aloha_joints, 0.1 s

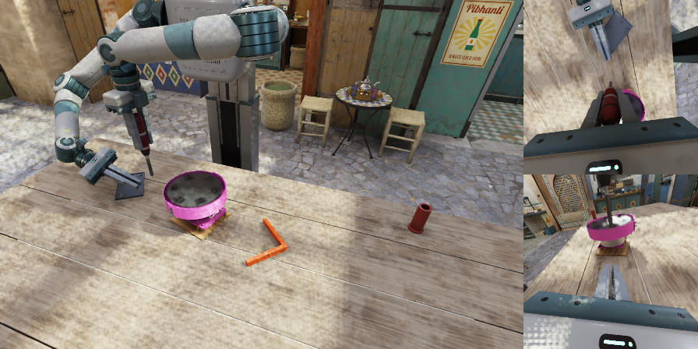R joints 39 45 -67 91 -51 48 -73, 523 -81 76, -7 93 -36, 95 -5 -29, 7. L joints 99 18 -100 106 -84 81 -10, 536 10 265, -1 0 -100, -99 13 1, 30. Torso joints 763. Base. Camera 1125 577 698, -76 -26 -59, -33 94 2
[1.723, 0.314, -1.745, 1.852, -1.459, 1.409, -0.181, 0.23, 0.684, 0.787, -1.175, 1.593, -0.883, 0.839, -1.269, 0.05, 0.763, 0.000, 0.000, 0.000]

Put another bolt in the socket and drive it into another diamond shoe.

[1.790, 0.431, -1.758, 1.988, -1.418, 1.400, 0.195, 0.15, 0.904, 0.853, -1.417, 1.733, -1.096, 0.803, -0.703, 0.08, 0.759, 0.000, 0.000, 0.000]
